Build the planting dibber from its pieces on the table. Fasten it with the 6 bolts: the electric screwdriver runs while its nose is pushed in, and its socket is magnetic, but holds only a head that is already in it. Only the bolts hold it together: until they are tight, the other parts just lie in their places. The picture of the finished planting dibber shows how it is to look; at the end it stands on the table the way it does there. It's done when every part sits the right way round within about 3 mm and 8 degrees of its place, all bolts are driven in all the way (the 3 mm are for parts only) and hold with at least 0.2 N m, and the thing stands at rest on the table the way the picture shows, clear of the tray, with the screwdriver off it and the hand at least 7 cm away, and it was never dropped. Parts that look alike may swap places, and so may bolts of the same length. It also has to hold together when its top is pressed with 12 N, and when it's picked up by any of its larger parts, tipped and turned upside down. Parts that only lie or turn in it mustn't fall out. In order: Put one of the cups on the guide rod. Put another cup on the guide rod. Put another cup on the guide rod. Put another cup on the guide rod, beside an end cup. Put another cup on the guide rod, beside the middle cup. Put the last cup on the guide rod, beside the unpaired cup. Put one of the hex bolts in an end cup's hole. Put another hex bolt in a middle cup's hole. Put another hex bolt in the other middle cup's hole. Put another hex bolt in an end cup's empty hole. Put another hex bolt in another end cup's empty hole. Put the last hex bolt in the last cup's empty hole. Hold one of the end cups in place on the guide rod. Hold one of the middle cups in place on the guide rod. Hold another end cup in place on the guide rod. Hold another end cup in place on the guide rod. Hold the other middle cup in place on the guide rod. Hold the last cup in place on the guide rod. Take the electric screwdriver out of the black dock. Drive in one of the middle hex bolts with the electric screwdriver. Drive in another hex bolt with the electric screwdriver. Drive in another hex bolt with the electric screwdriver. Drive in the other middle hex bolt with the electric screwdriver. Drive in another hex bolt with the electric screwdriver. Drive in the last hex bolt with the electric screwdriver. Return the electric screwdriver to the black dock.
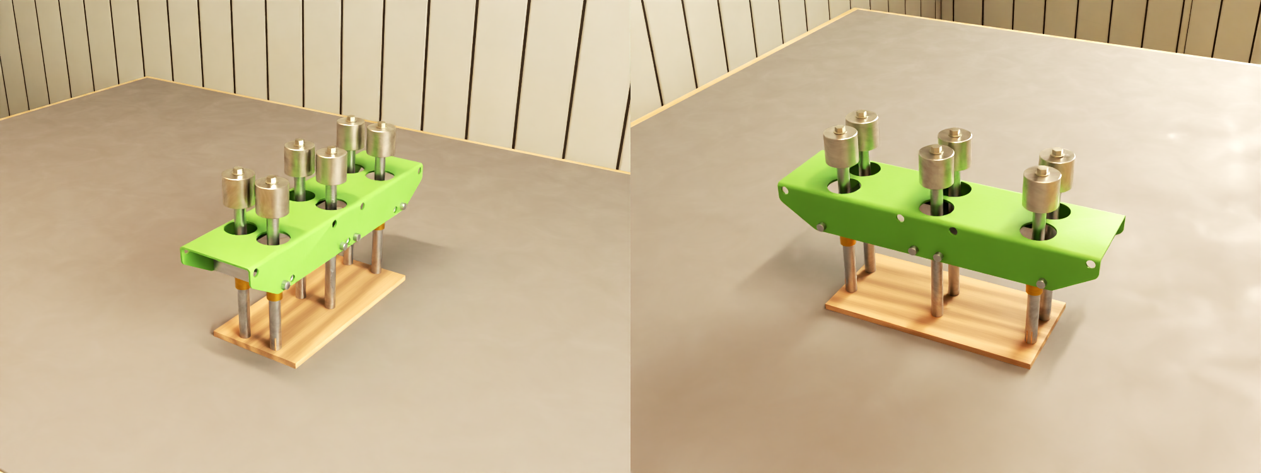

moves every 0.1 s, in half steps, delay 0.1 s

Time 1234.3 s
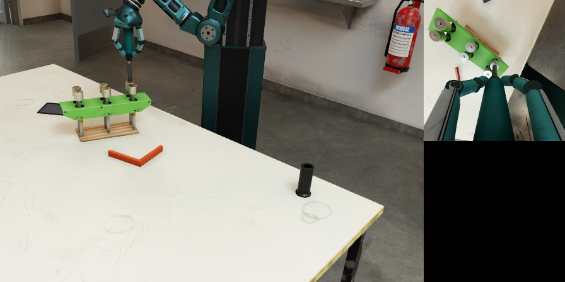C527 R437627662499600500583501555025t500478652i519511652m483510652e507605661

Rt502534479i465467464m533488477
R500508500t502534478i465467464m533488477
Rt502534478i465467464m533488477
R501508499t502534479i465467464m533488477
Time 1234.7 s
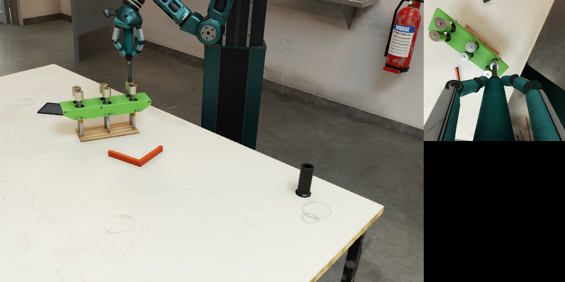C527 R437628662499600500583501555025t500478652i519511652m483510652e507605661

Rt502534479i465467464m533488477
R501508499t502534479i465467464m533488477
Rt502533480i465467464m533488477
R501508501t502534478i465467464m533488477
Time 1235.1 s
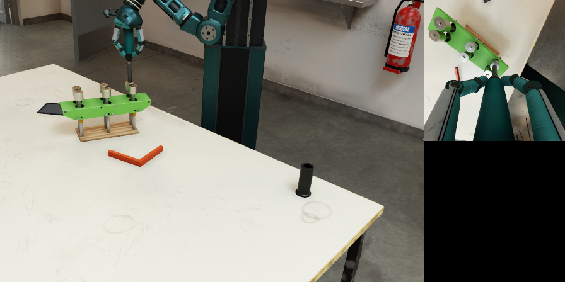C527 R437628662499600500583501555025t500478652i519511652m483510652e508605661

R500510500t502534478i465467464m533488477
Rt502534479i465467464m533488477
Rt502534479i465467464m533488477
Rt502534479i465467464m533488477
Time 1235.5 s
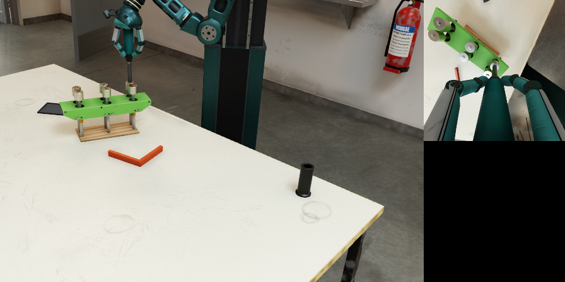C527 R437628662499600500583501555025t500478652i519511652m483510652e508605661

Rt502534479i465467464m533488477
Rt502534479i465467464m533488477
Rt502534479i465467464m533488477
Rt502534479i465467464m533488477
Rt502534479i465467464m533488477
Rt502534479i465467464m533488477
Rt502534479i465467464m533488477
Rt502534479i465467464m533488477
Rt502534479i465467464m533488477
Rt502534479i465467464m533488477
Rt502534479i465467464m533488477
Rt502534479i465467464m533488477
Rt502534479i465467464m533488477
Rt502534479i465467464m533488477
Rt502534479i465467464m533488477
Rt502534479i465467464m533488477
Rt502534479i465467464m533488477
Rt502534479i465467464m533488477
Rt502534479i465467464m533488477
Rt502534479i465467464m533488477
Rt502534479i465467464m533488477
Rt502534479i465467464m533488477
Rt502534479i465467464m533488477
Rt502534479i465467464m533488477
Rt502534479i465467464m533488477
Rt502534479i465467464m533488477
Rt502534479i465467464m533488477
Rt502534479i465467464m533488477
Rt502534479i465467464m533488477
Rt502534479i465467464m533488477
Rt502534479i465467464m533488477
Rt502534479i465467464m533488477
Rt502534479i465467464m533488477
Rt502534479i465467464m533488477
Rt502534479i465467464m533488477
Rt502534479i465467464m533488477
Rt502534479i465467464m533488477
Rt502534479i465467464m533488477
R501498501t502534479i465467464m533488477
R501476501t502534479i465467464m533488477
R503466495500500500500t502533479i465467464m533488477
